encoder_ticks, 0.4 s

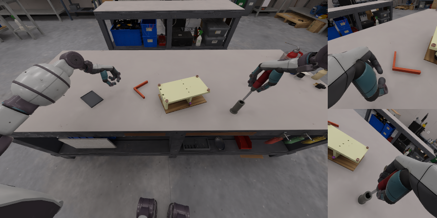R joints 70 71 -34 112 73 -68 10, 696 -396 223, 0 -1 -100, 92 39 -1, 22, tips 21 36 153, 34 78 155, 9 77 154. L joints 59 59 -25 91 84 -63 8, 746 409 99, -14 -41 -90, -98 19 6, 4, tips 25 -41 133, 26 -76 136, 9 -54 93. Torso joints 418. Base. Head 8 54. Camera 215 9 600, 58 8 -81, 14 -99 0
2849,2853,1664,3318,2882,1276,2159,22,21,36,153,34,78,155,9,77,154,2716,2721,1760,3086,3007,1332,2143,4,25,-41,133,26,-76,136,9,-54,93,418,0,0,2048,2139,2662

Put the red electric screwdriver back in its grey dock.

2841,2854,1663,3319,2878,1281,2159,6,25,63,144,31,63,150,9,69,150,2716,2722,1759,3086,3006,1331,2143,4,24,-41,133,26,-76,135,9,-54,92,418,0,0,2048,2138,2662
